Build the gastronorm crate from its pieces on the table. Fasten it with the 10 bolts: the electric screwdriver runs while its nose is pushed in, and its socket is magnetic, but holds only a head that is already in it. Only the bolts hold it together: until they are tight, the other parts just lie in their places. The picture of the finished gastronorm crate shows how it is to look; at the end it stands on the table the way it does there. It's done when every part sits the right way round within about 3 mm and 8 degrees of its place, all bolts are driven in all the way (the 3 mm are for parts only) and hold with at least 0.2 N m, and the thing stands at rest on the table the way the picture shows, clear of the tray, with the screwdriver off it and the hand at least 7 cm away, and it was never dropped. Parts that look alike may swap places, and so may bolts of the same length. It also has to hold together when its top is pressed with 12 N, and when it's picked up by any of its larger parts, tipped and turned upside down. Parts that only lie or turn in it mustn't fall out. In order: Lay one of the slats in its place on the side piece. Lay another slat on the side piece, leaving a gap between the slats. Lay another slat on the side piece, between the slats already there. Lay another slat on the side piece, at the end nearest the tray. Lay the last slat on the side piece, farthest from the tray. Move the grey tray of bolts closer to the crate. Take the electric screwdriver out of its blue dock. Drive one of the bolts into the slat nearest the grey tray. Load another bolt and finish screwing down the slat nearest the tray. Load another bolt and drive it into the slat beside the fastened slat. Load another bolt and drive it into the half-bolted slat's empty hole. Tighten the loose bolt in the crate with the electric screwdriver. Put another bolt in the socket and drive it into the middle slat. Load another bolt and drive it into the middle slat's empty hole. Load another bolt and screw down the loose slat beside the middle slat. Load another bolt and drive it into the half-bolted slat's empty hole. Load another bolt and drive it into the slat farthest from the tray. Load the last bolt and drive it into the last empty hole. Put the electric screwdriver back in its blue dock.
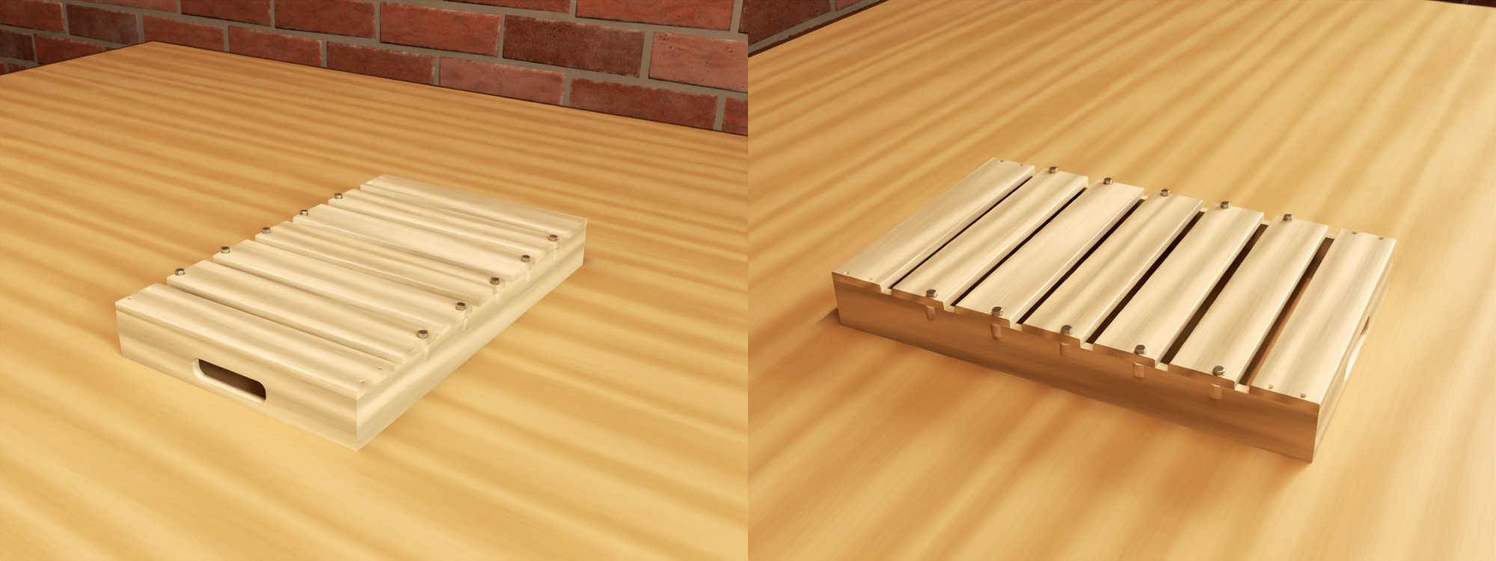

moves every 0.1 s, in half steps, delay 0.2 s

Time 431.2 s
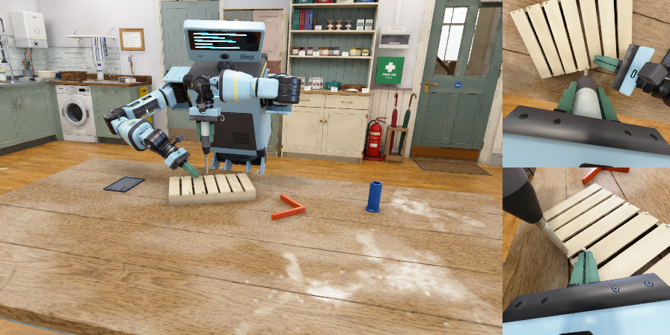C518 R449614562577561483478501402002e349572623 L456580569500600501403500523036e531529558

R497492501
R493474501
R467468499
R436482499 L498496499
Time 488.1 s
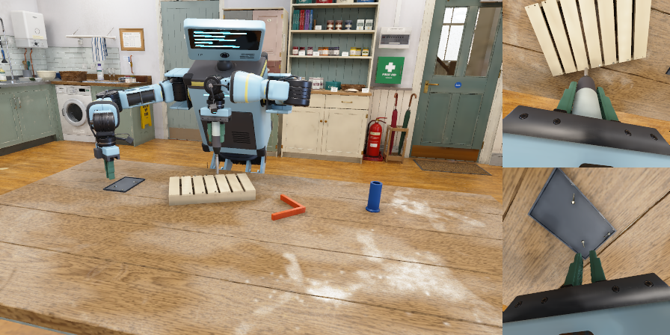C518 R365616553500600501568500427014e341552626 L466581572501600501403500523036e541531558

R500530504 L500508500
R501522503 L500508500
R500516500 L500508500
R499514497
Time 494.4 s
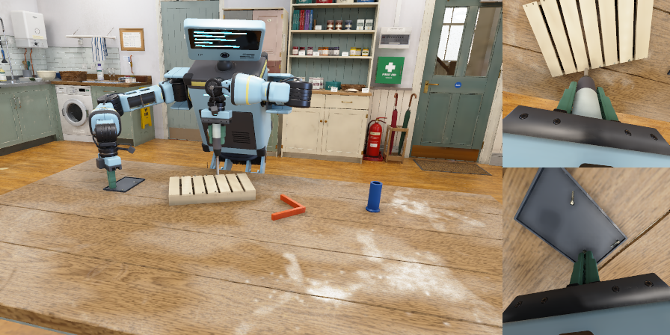C518 R365625554500600501568500426002e341555626 L466583572500600501403500522036e542532558

R581448508492524445500
R608468512493532429500e483520543
R619484513499534428500
R620488511504534435500
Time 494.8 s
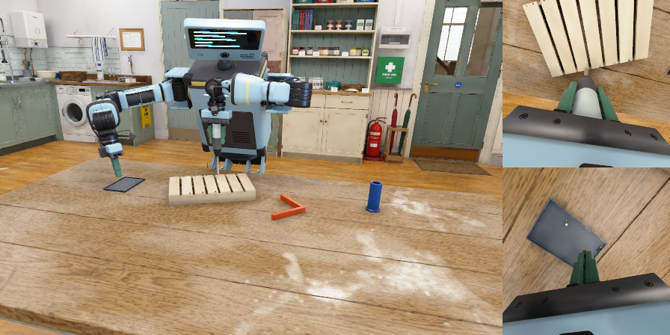C518 R375613555523597496558483420002e338554631 L466583572500600501403500522036e542532558

R618494515510532445500
R617494517514530455500e504528506
R614494518518528464500
R610494518522526471500
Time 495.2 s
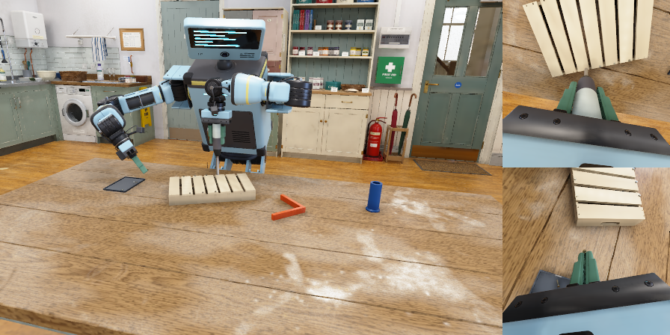C518 R401610558563577487523466409002e337561637 L466583572500600501403500522036e542532558

R608496517525524477500
R608496517527524482500
R608498517527524487500e526506457
R609500515527524491500
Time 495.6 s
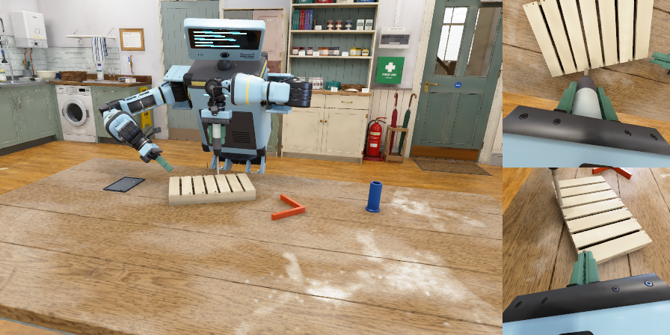C518 R425609562575564484497478402002e340566634 L466583572500600501403500523036e542532558

R601508509523518494500
R589516501513512496500
R564518497
R533516497
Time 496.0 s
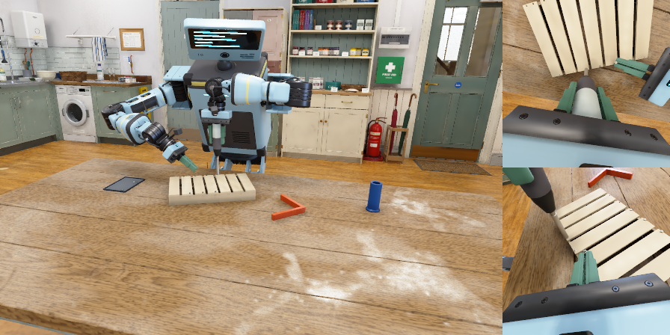C518 R448609565577561483480498402002e347568624 L466583572500600501403500523036e542532558

R515514497
R511514496
R511514496
R510514498502500501500
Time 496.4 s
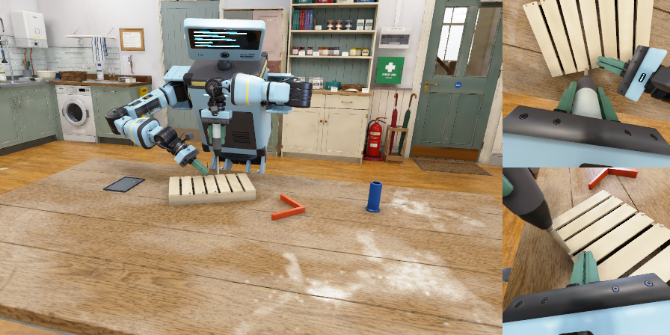C518 R458612565577561483478500402002e353571619 L466583572500600501403500523036e542532558

R507510499
R503508499
hold
hold
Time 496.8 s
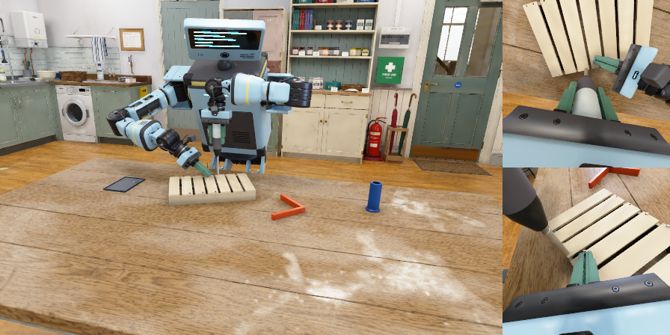C518 R460614564577561483478500402002e355572618 L466583572500600501403500523036e542532558

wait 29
L501502498
L501496498
L501492498
L501490498
L500486500
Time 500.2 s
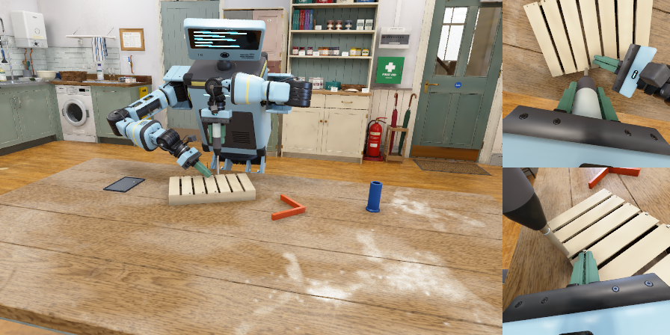C518 R460614564577561483478501402002e355572618 L466582572500600501403500523036e542532558

L500482500
L500484500
L501484498
R498494499 L501488498
